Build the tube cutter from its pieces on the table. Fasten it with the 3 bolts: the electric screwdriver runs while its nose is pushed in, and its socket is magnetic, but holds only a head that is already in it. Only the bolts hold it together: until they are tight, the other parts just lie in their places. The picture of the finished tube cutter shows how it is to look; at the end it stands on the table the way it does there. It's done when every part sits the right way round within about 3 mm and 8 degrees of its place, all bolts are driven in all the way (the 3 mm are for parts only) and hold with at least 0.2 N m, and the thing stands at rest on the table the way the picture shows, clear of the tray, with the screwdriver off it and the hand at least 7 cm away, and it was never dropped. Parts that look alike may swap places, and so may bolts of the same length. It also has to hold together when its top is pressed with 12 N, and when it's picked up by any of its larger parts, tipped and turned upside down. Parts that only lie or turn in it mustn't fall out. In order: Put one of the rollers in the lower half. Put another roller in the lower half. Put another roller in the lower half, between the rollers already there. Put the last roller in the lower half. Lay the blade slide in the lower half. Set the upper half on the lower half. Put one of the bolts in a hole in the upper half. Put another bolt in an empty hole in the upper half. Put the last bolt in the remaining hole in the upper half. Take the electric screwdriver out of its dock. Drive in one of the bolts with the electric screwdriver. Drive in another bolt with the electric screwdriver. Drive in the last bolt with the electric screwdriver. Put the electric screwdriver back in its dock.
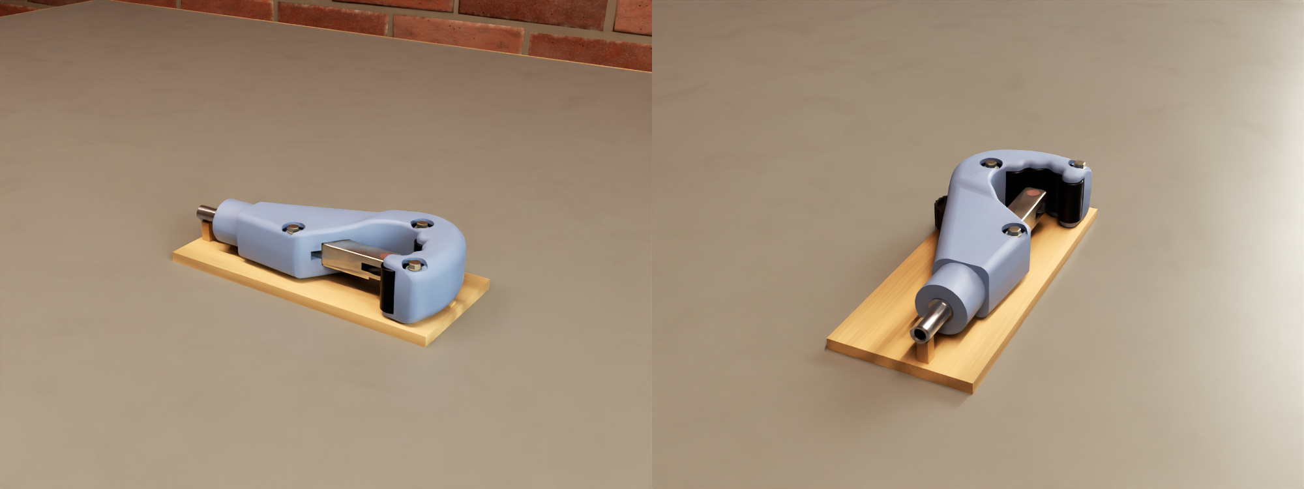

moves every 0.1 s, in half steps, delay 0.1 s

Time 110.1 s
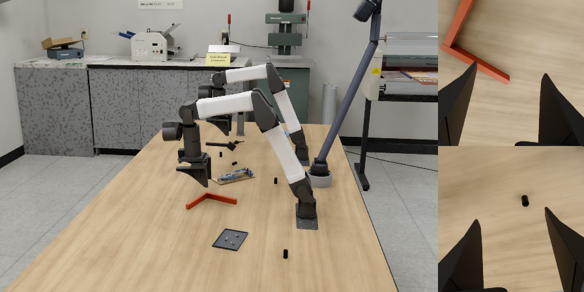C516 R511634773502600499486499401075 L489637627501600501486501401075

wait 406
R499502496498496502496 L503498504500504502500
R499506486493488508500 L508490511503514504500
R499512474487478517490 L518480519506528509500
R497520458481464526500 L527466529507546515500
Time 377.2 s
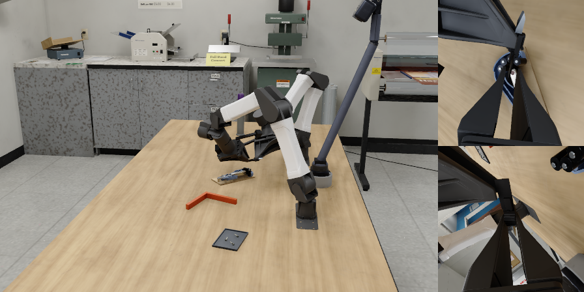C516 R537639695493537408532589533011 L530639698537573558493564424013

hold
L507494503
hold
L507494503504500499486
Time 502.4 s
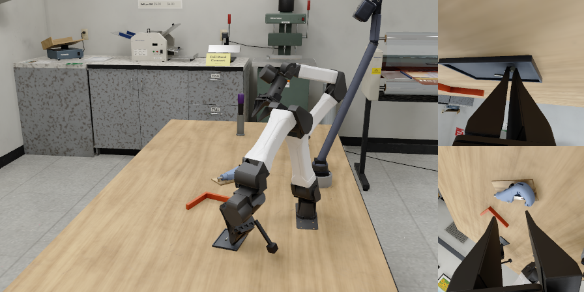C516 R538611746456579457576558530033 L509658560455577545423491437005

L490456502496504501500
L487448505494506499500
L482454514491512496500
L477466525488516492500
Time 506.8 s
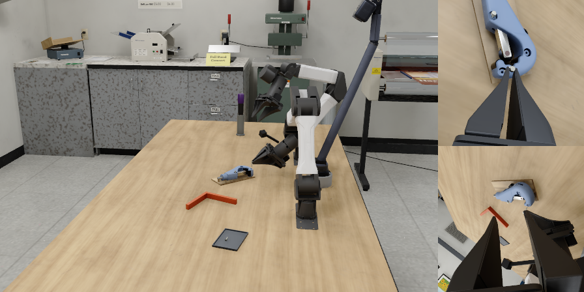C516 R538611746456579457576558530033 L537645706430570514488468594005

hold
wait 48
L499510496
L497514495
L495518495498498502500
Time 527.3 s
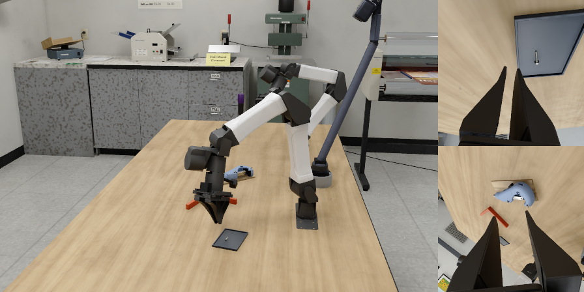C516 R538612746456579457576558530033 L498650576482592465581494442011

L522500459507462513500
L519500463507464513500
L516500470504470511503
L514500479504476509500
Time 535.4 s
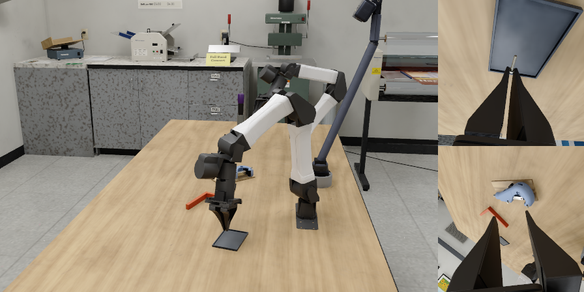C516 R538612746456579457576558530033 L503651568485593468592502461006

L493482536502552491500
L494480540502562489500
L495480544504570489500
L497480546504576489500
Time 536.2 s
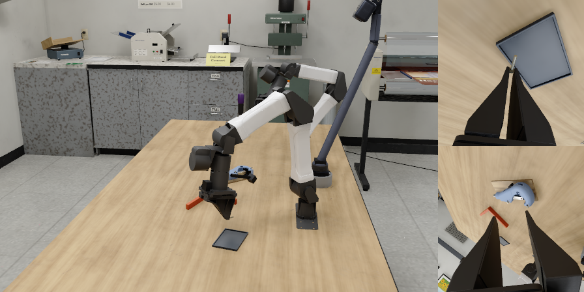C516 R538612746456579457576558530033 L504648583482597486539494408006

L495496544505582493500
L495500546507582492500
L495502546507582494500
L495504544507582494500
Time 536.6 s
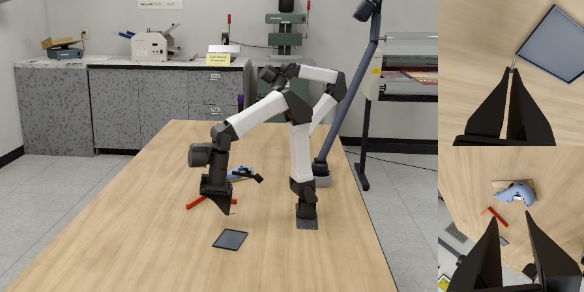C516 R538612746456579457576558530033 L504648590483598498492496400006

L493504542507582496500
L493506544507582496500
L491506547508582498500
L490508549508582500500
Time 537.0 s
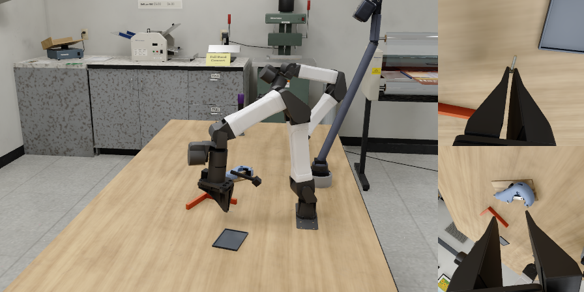C516 R538612746456579457576558530033 L503649597487599509447501415006

L490510551511582502500
L491514553511582504500
L491518555511582504500
L496524560513582503500
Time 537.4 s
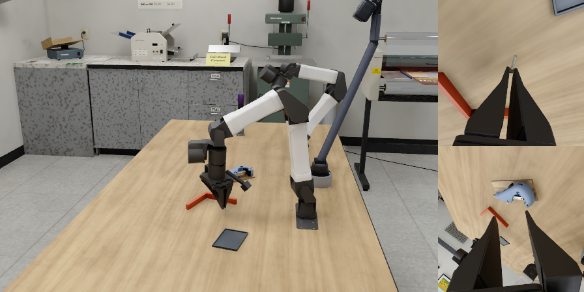C516 R538612746456579457576558530033 L501650605490598519414501449006

L499526564513582503500
L502526567513582505500
L504524567516580507500
L505526562514570507500
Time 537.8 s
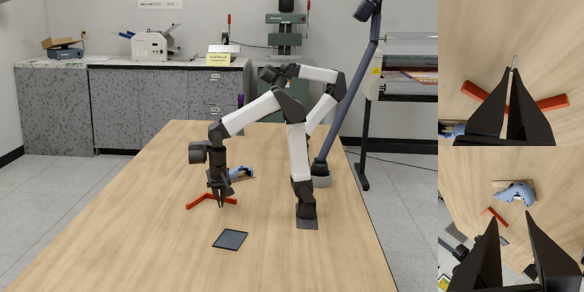C516 R538612746456579457576558530033 L499653616498596529400499495006

L505528552514558507500
L506532540509540504500
L505532525507526503500
L503530514
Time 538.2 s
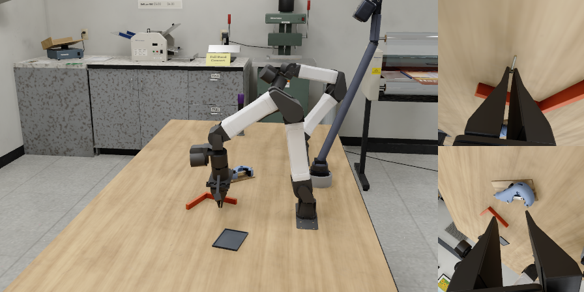C516 R538612746456579457576558530033 L499657623503594535404493526006

L504524507
L503520505
L505514505502502498515
hold
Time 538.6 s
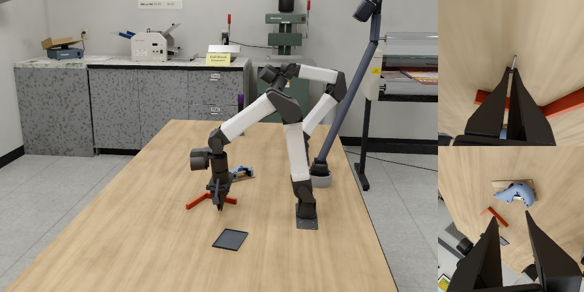C516 R538612746456579457576558530033 L499660624503594535404493529006

hold
L505508505502502498491
hold
hold
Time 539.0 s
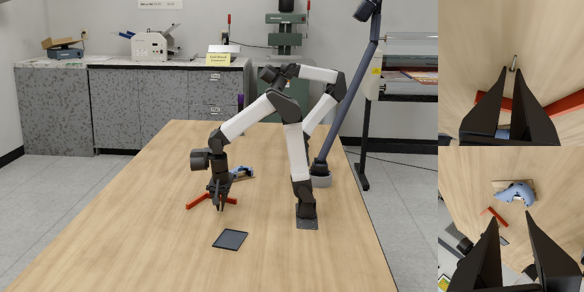C516 R538612746456579457576558530033 L499660624503594535404493529012

L503508505502502498505
L499498504502502500500
L496484503500502502500
L496472503
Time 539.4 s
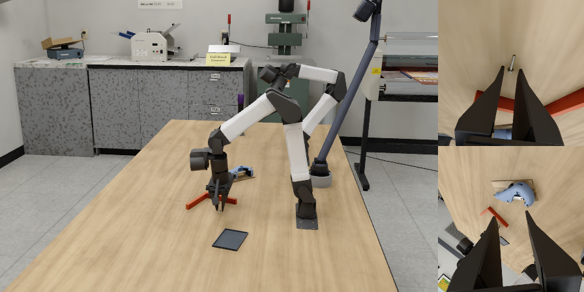C516 R538612746456579457576558530033 L499660624503594535405492529017

L495462503501502504500
L491458504
L491460504
L493470504
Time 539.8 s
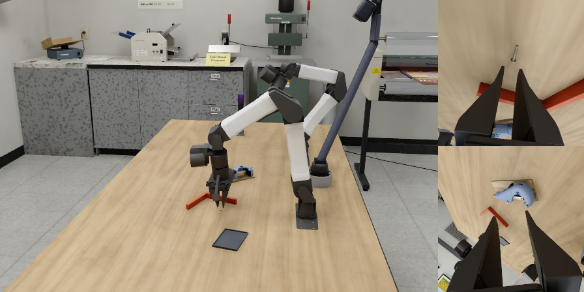C516 R538612746456579457576558530033 L499656624504594535404493529017

hold
hold
hold
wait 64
L500490498496494501500
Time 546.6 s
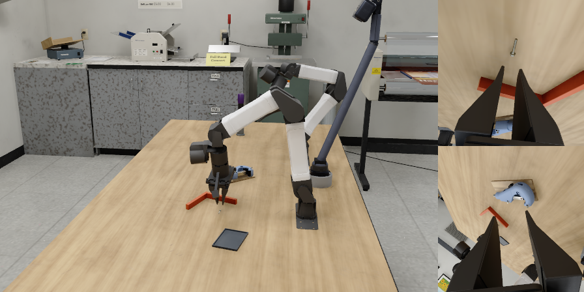C516 R538612746456579457576558530033 L499654624503594535405493529017

L502488491491484498500
L511486485484466491500
L521482481477452486500
L527476480470438486500
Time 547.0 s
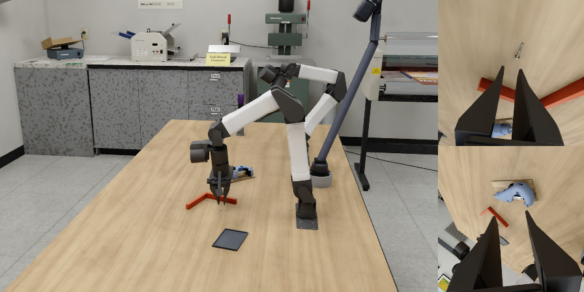C516 R538612746456579457576558530033 L501653622504595530401498517017

L528470480469430486500
L529468484467426490500
L528466488468426494500
L527466490467426499500
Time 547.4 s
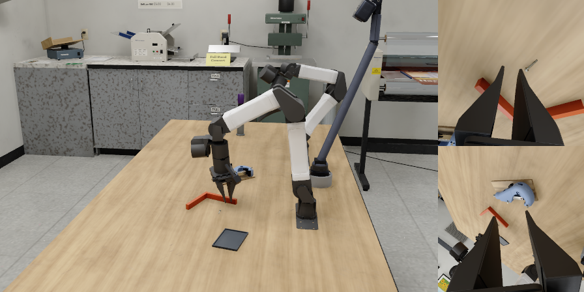C516 R538612746456579457576558530033 L507650619504599513403507476017

L523464493468424503500
L520468496469424508500
L518472500470424512500
L517482503471424516500
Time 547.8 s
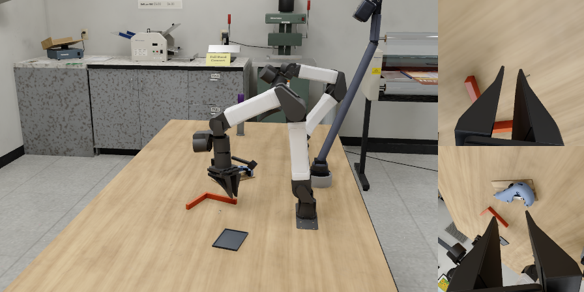C516 R538612746456579457576558530033 L511646618502600495424499435017

L515490503472424520500
L511496506472426524500
L508498507473426528500
L506502507474428532500
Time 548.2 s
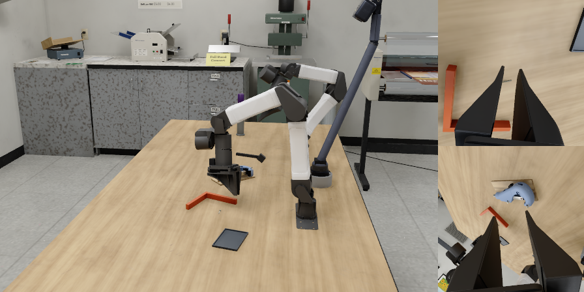C516 R538612746456579457576558530033 L514645619497598479460479411017

L499502506475428536500
L495508507477430537500
L491516506478432539500
L487522507480436543500
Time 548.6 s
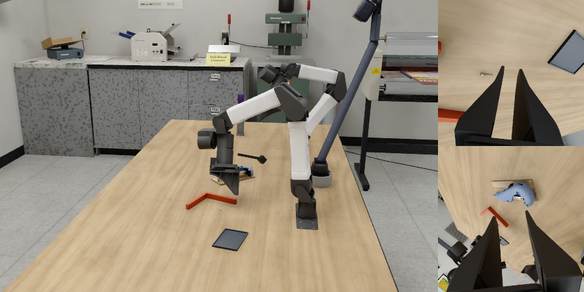C516 R538612746456579457576558530033 L513645620491592462506463407017

L483526508481438547500
L477530507484440550500
L475530505486442552500
L472526504488448551500
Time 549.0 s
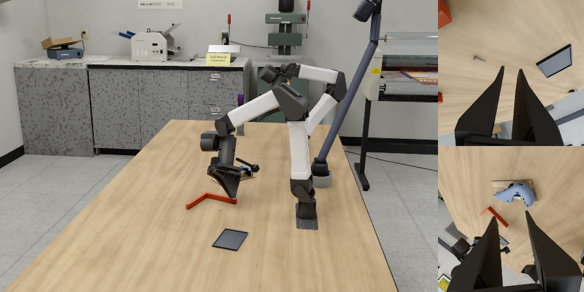C516 R538612746456579457576558530033 L510649621482584449550463422017

L472520504492454549500
L474516503493460544500
L478514503494466542500
L480512502496470538500
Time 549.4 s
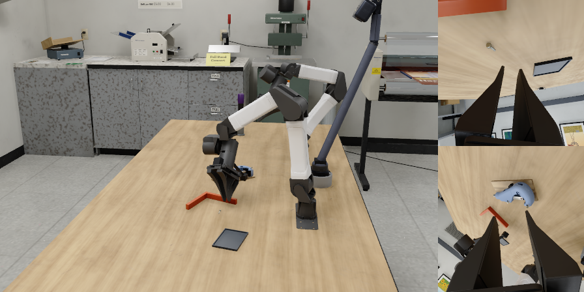C516 R538612746456579457576558530033 L505652622475576439578479441017

L482510502497474533500
L482508502496478531500
L484506501498482529500
L487506499499486523500
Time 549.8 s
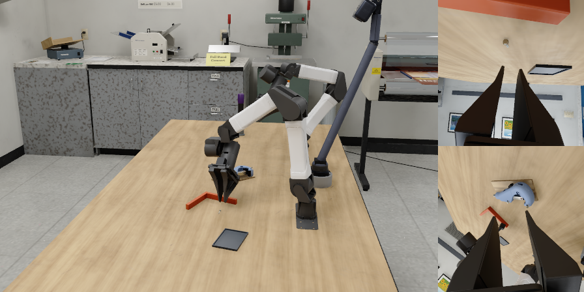C516 R538612746456579457576558530033 L502652623470569435589495454017

L491506498497490517500
L496506499498494509500
hold
hold
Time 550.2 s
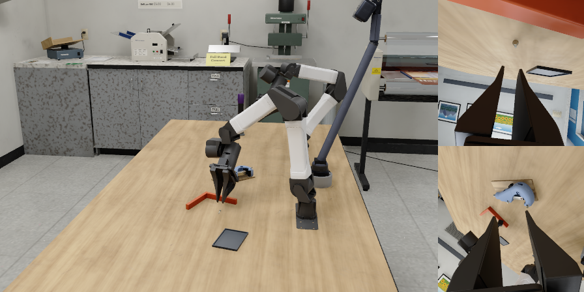C516 R538612746456579457576558530033 L500653623468567433591504459017

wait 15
L502506500
L502512500498498500500
L502520498
L502528498
L502534498496498501500
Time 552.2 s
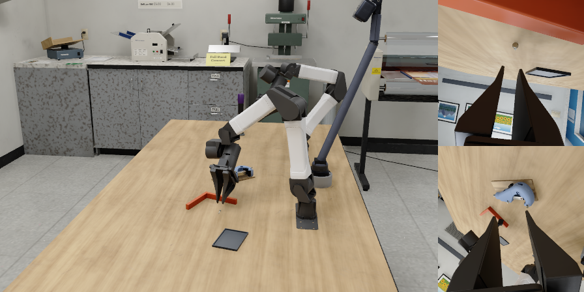C516 R538612746456579457576558530033 L500654623468567433592504460017

L502532498
L504528497
L504522497498498502500
L504516497
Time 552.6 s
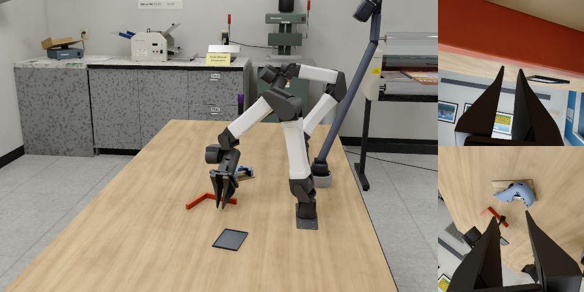C516 R538612746456579457576558530033 L500659623468566432592504461017

L502512498498500500500
L502510498498500498500
hold
L504506499
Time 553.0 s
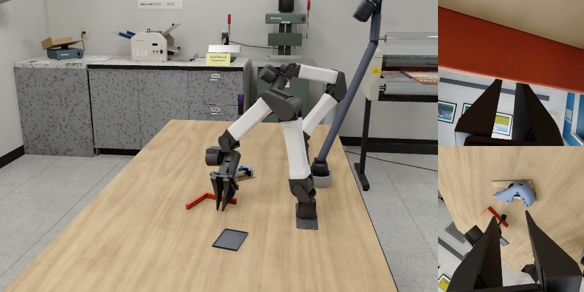C516 R538612746456579457576558530033 L500660623469566432592505462017

L504506499498500498483
hold
hold
hold
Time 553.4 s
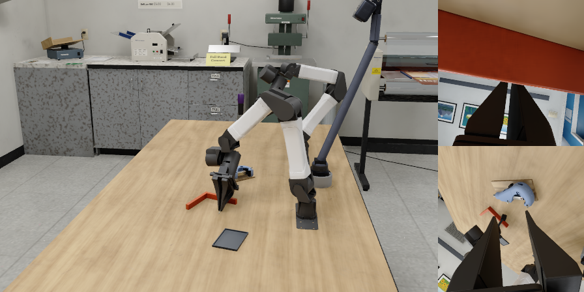C516 R538612746456579457576558530033 L501660623469566432592504462005

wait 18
L500498500498500500500
L494480501499498504500
L493464506501498506500
L491452514507500505500
L491446524513502503500
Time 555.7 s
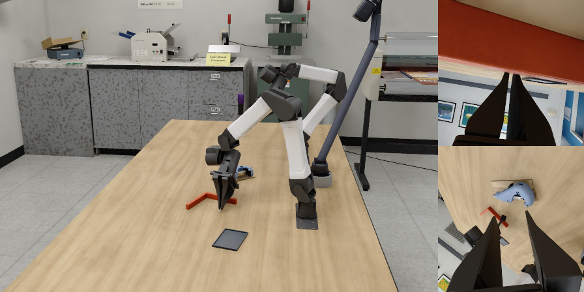C516 R538612746456579457576558530033 L501658623469566431593504462005

L491452537516502501500
L493460546520502498500
L495466556526504497500
L498464568532504495500
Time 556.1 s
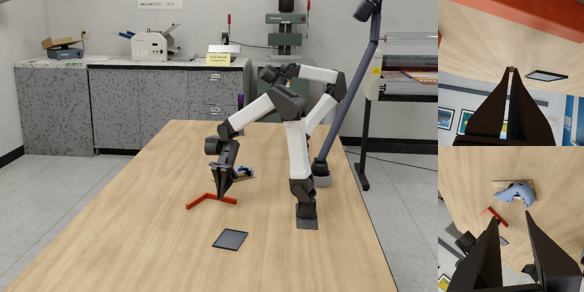C516 R538612746456579457576558530033 L500651628470572437592506462005

L501458582537506492500
L506452597543506489500
L511452610548508486500
L517458623552510483500
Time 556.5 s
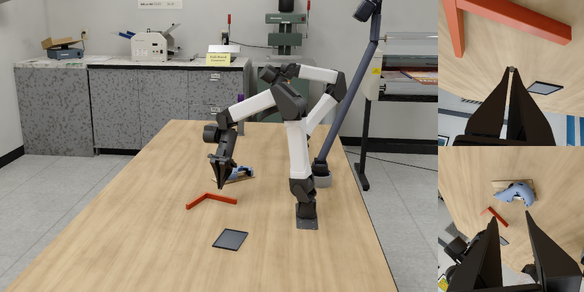C516 R538612746456579457576558530033 L500646641473585455592509461005

L522468634555512480500
L525476640557512478500
L529480641556514476500
L531480641556516476500
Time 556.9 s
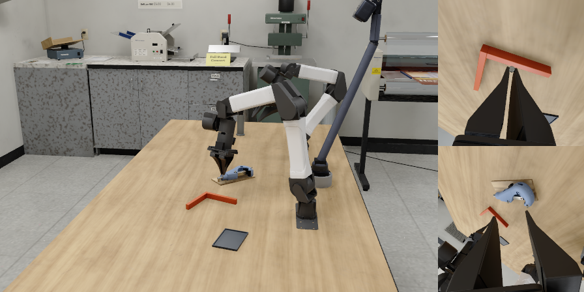C516 R538612746456579457576558530033 L504640664481597487590512458005

L535476640556518476500
L541480637556518474500
L547492627554518472500
L551506618549520471500
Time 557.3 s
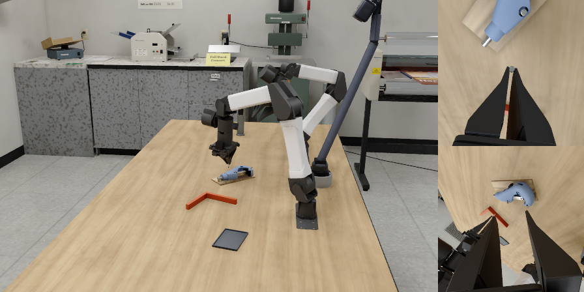C516 R538612746456579457576558530033 L511637687496598521587514453005

L551516608548520474500
L554524593544520475500
L555528576537518474500
L549528557530516477500
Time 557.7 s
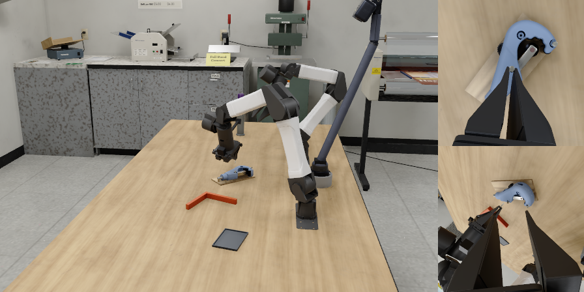C516 R538612746456579457576558530033 L518638705513587547583517447005

L539526541521512483500
L529524523512508487500
L519524512
L513524505
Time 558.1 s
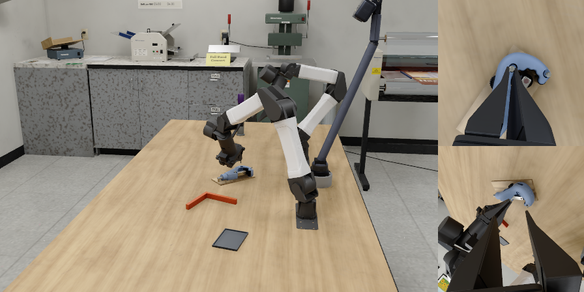C516 R538612746456579457576558530033 L524641711523579557581517444005

L509522502501502496500
L509516502
hold
hold
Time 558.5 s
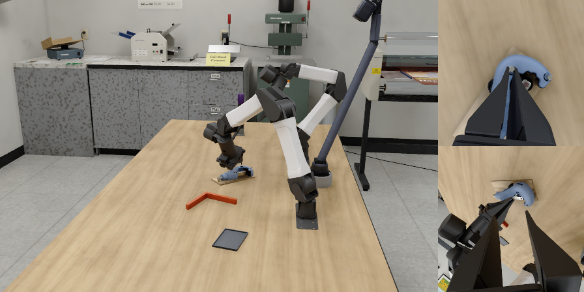C516 R538612746456579457576558530033 L524643712523579557580517443005

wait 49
L504512497497500496500
L499518494497498496500
L496522493496498499500
L496524489
L494522491496498501500
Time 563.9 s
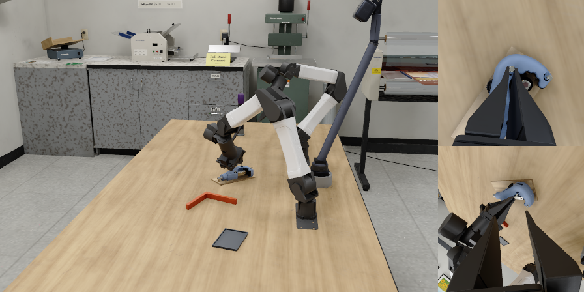C516 R538612746456579457576558530033 L524644711523579557581517444005

L494520493
L496520493496498501500
L498522490494498499500
L500526488491498498500
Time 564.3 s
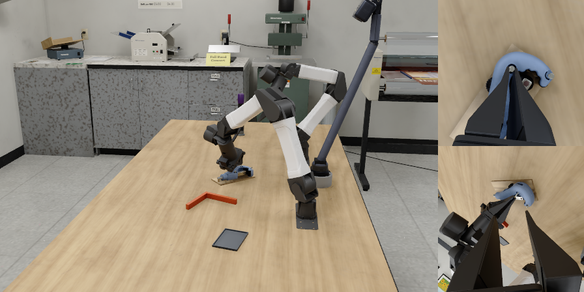C516 R538612746456579457576558530033 L523646711523579557581517444005

L499530484489498498500
hold
L499530484
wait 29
L501530485
L508526488489500498500
L514524491
L516522490491500498500
L516520490
L514520491
